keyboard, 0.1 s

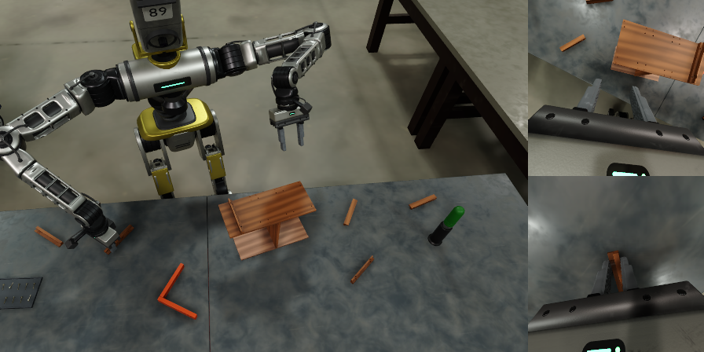R -484 1106 563, 0 100 0, -85 0 52, 17. L 112 817 778, 16 91 -39, -92 0 -38, 50. Base. Camera 1880, 2 78 62, 100 -3 0

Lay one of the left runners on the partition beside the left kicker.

R> r3 x17 L> a3 r1 j1 x34
